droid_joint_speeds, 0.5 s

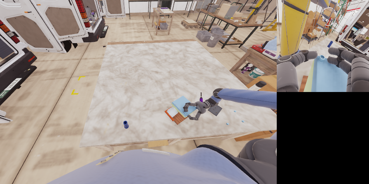R joints 64 74 -108 89 -56 72 56, 452 -450 211, -28 94 -20, 85 34 40, 28, tips 0 -27 159, 15 24 160, -15 24 160. Torso joints 906. Base. Head -4 51. Camera 130 -16 955, 62 -4 -78, -7 -100 -1

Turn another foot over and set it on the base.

[0.02, 0.03, 0.02, 0.04, -0.02, -0.01, 0.02, 0.81, 0.000, 0.000, 0.000, 0.000, 0.003, 0.000, 0.000, 0.000, 0.000, 0.000, 0.000, 0.000, 0.000, 0.00, 0.00]
